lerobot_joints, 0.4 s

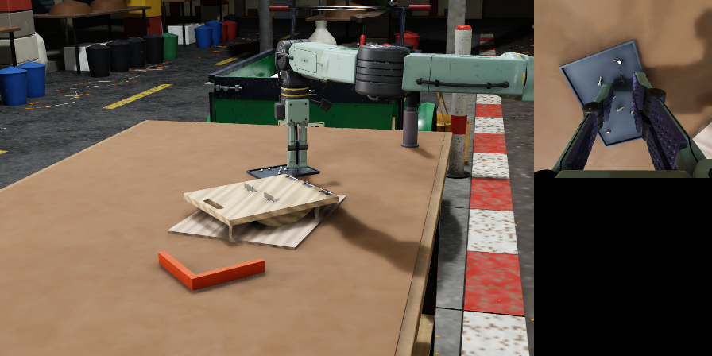R joints -29 95 92 85 85 89 101, 790 -131 37, 0 0 -100, -40 92 0, 22. Torso joints 604. Base. Camera 386 1511 483, 27 -92 -28, -96 -27 -2
{"j1.pos": -29.3, "j2.pos": 94.5, "j3.pos": 92.0, "j4.pos": 84.6, "j5.pos": 85.0, "j6.pos": 88.6, "j7.pos": 101.1, "grip.pos": 19, "t1.pos": 603.8, "forward.pos": 0.0, "left.pos": 0.0, "turn_left.pos": 0.0}

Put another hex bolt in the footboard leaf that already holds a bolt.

{"j1.pos": -29.5, "j2.pos": 94.2, "j3.pos": 92.2, "j4.pos": 84.9, "j5.pos": 85.4, "j6.pos": 88.1, "j7.pos": 101.1, "grip.pos": 19, "t1.pos": 603.8, "forward.pos": 0.0, "left.pos": -0.1, "turn_left.pos": 0.0}
